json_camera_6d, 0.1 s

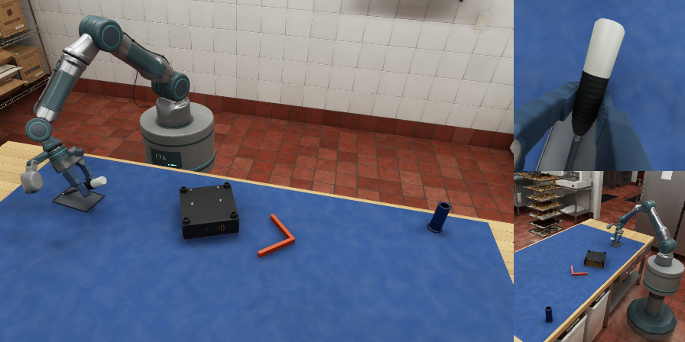R -579 73 1260, 45 82 35, -33 52 -79, 26. Base. Camera 884, 3 -81 -59
{"arm": {"position": [-0.579, 0.073, 1.260], "rotation": [0.832, -0.240, -0.500, -0.326, 0.517, -0.791], "gripper": 0.026}, "base": [0.000, 0.000, 0.000]}

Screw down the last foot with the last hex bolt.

{"arm": {"position": [-0.577, 0.082, 1.265], "rotation": [0.871, -0.170, -0.460, -0.322, 0.510, -0.798], "gripper": 0.000}, "base": [0.000, 0.000, 0.000]}
